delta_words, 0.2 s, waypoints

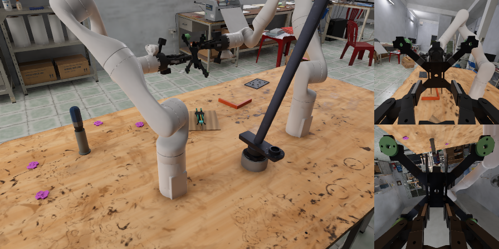R 55 330 1231, -84 0 -55, 54 -18 -82, 32. L -14 362 1178, 84 0 54, 54 -17 -83, 57. Camera 1433, 0 52 86, 100 0 0

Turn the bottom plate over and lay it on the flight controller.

R up 1 away 1 tipaway 1 close 10 L right 22 away 14
